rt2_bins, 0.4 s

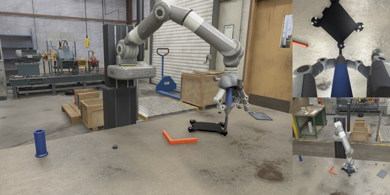R 683 248 143, 0 2 -100, 7 100 2, 22, tips 0 -25 157, 30 102 174, 0 21 160, -30 95 176. Base. Camera 1361 -598 426, -85 48 -22, 49 87 0

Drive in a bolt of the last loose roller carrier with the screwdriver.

0 128 128 122 128 128 128 242 128 128 128 128 128 128 128 128 128 128 128 128 128 128 128
